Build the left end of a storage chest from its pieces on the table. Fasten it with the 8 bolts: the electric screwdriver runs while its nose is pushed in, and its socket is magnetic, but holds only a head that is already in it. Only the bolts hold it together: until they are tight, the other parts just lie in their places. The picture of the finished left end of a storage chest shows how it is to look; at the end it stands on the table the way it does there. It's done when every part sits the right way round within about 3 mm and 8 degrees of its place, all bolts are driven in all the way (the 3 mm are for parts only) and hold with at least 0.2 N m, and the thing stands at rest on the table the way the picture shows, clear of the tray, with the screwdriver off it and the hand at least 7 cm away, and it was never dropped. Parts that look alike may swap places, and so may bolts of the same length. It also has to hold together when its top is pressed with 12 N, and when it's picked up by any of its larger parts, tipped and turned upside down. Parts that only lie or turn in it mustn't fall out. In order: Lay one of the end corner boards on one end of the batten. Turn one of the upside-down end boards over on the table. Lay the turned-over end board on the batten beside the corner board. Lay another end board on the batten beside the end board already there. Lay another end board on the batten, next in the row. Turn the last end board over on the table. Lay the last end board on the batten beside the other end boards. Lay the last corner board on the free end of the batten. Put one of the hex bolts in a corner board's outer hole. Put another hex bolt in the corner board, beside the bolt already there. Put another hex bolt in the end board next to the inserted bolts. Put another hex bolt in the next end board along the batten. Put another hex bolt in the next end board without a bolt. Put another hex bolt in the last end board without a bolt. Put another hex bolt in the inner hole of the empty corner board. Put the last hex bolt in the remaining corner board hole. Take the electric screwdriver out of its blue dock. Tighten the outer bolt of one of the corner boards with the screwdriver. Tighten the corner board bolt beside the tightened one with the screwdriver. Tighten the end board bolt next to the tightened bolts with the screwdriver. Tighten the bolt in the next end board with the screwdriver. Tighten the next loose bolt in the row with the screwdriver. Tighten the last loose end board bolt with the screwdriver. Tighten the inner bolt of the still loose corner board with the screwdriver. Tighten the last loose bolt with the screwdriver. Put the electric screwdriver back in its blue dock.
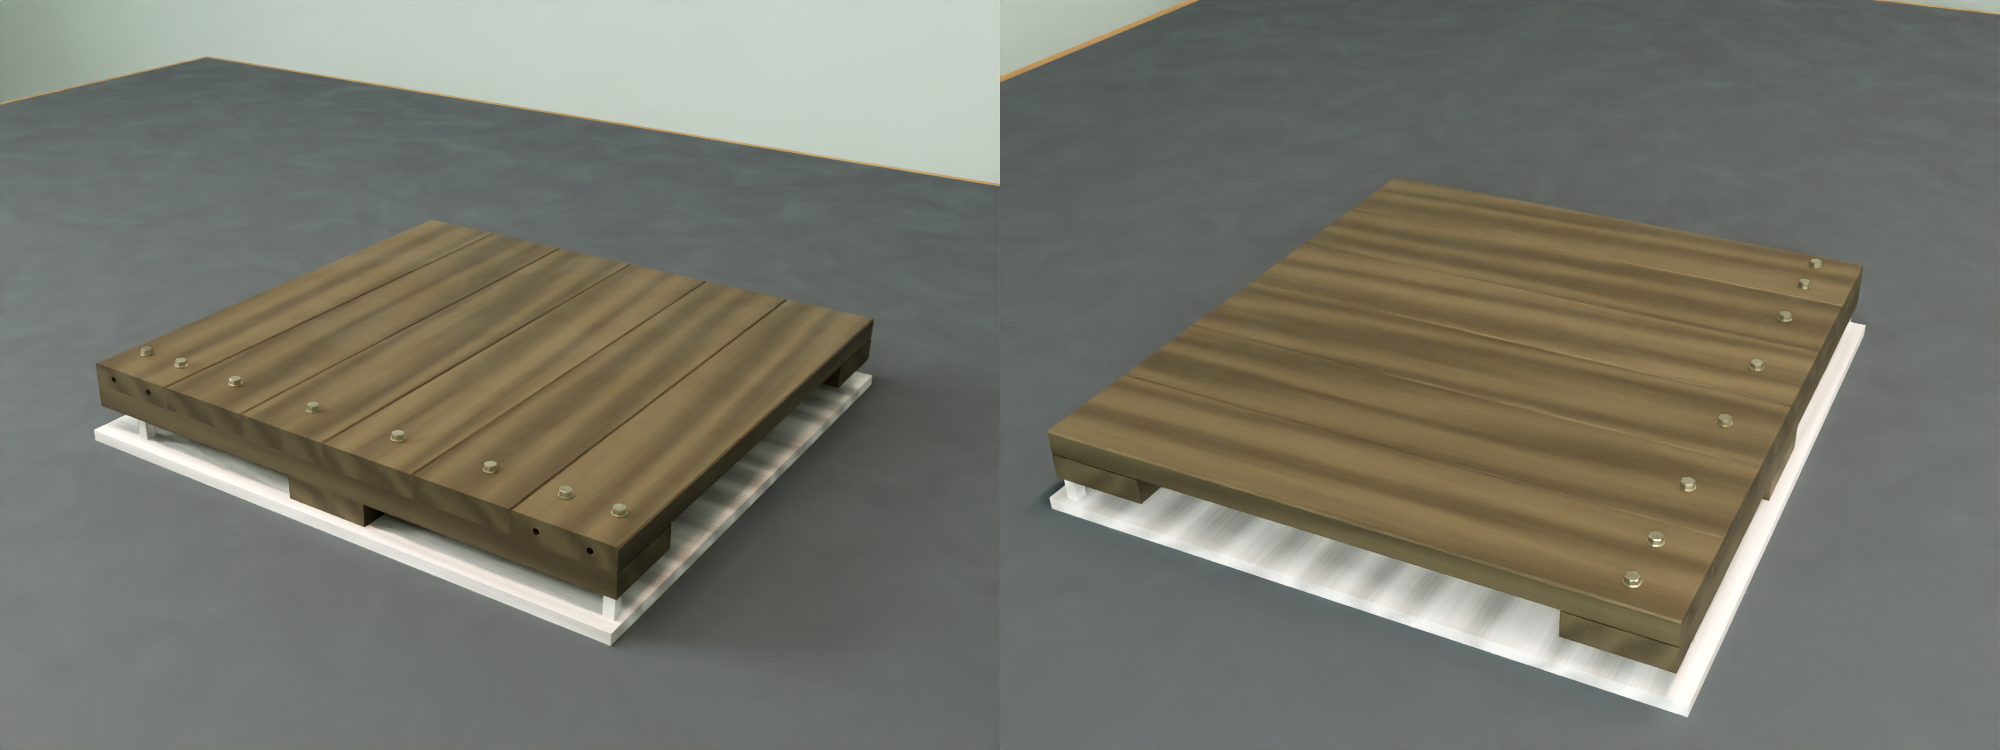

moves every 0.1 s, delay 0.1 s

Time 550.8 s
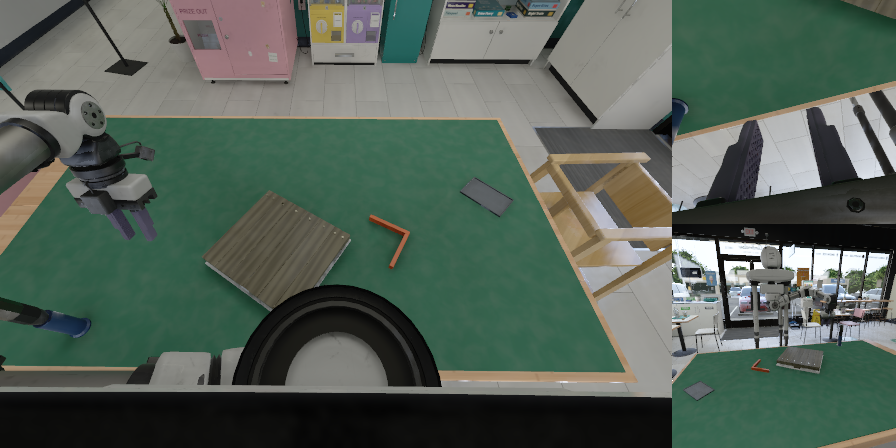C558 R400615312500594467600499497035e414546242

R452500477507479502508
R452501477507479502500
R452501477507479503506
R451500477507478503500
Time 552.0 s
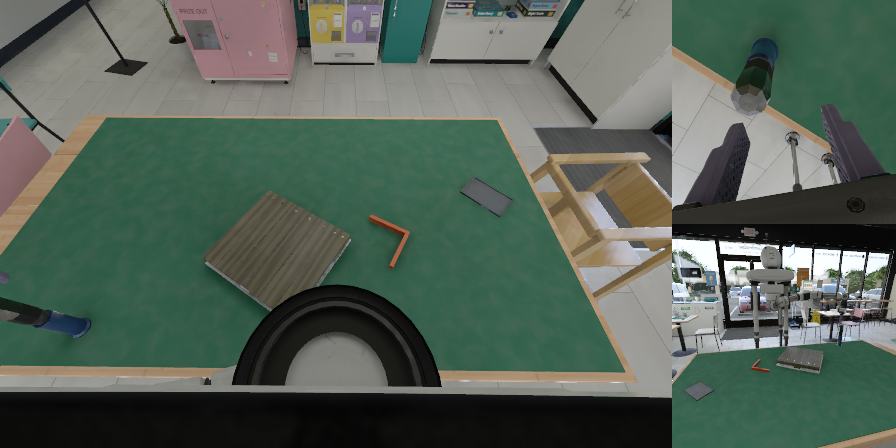C558 R342615284504600498565499576056e413556231

R491504496500496502500
hold
hold
hold
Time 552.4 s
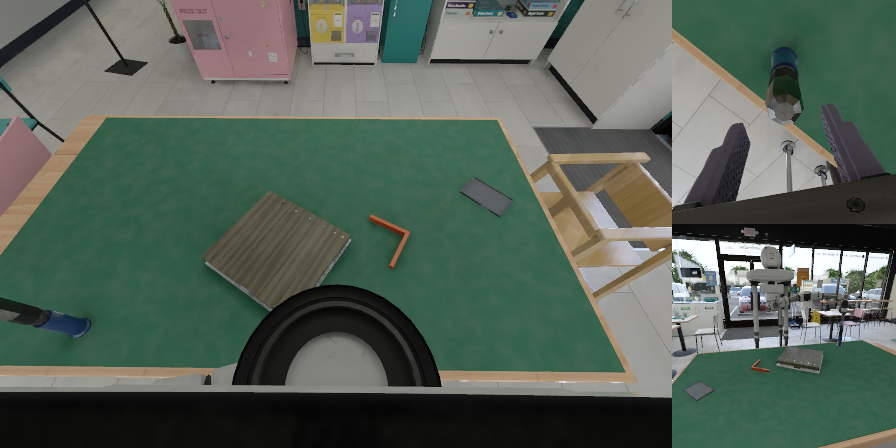C558 R336616282501600500559500581056e413557232

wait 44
R500500500500500500503
R500503500
R500508500500499500496
R500514500
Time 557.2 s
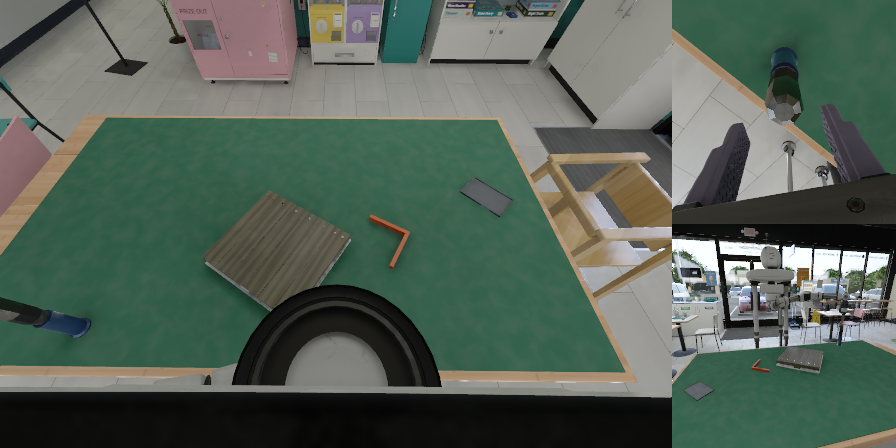C558 R336616282501600500559500581056e413557232

R501518500
R501522500
R500525500500500500492
R500528500
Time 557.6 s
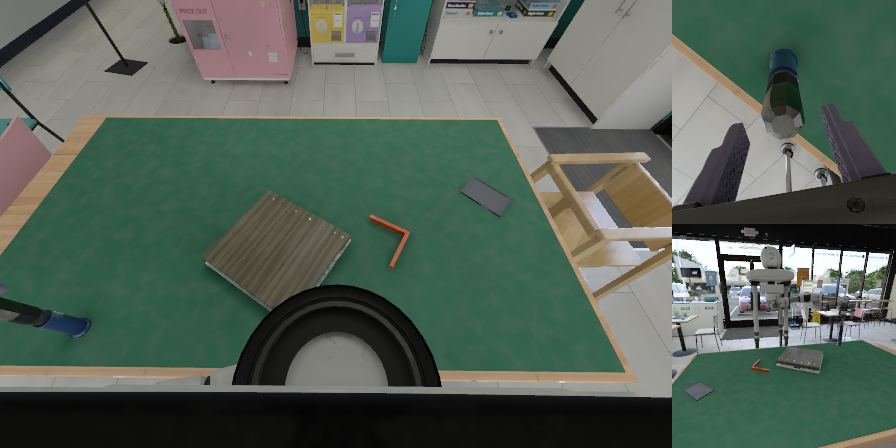C558 R337623282501600500559500581052e412560232

R500528500
R500526500
R500525500
R500520500500500500503
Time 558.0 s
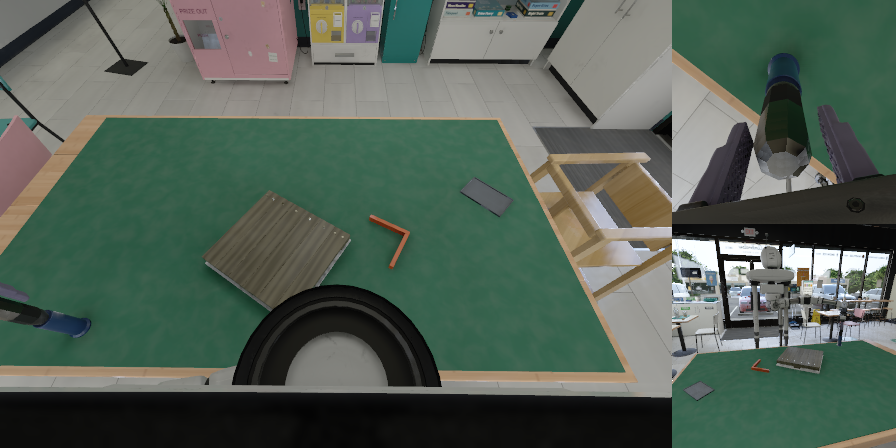C558 R337634282501600499559500581051e411566231

R501515500
R500507500
R500503500
R500501500500500500497
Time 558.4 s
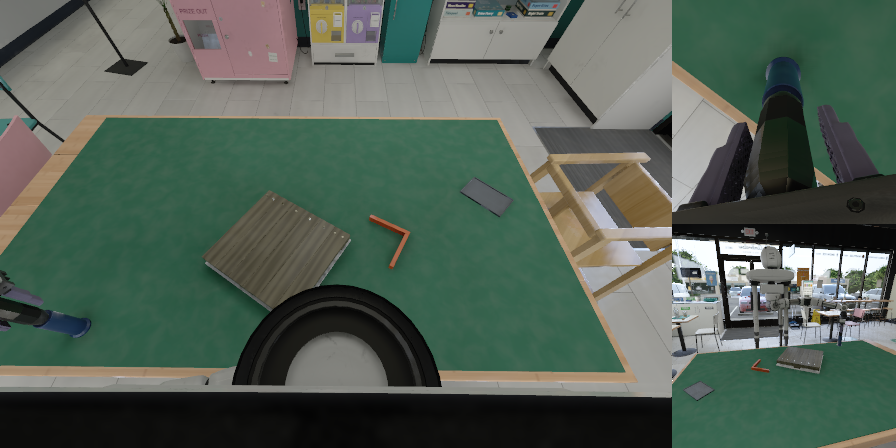C558 R337641282501600500559500581053e411569232

R500500500500500500460
R500500500500500500460
R500500500500500500460
hold
